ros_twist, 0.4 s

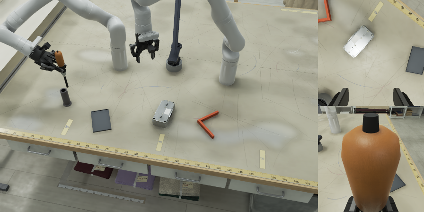R 430 -508 268, 0 85 -53, 100 0 0, 30. L 399 -71 372, 1 1 -100, 58 -82 -1, 62. Camera 1592 258 1328, -68 -15 -72, -21 98 -1

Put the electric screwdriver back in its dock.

right_twist: {linear: {x: 0.005, y: -0.061, z: -0.018}, angular: {x: 0.00, y: 0.00, z: 0.00}}
right_gripper: {position: 0.000}
left_twist: {linear: {x: 0.000, y: 0.000, z: 0.000}, angular: {x: 0.00, y: 0.00, z: 0.00}}
left_gripper: {position: 0.062}
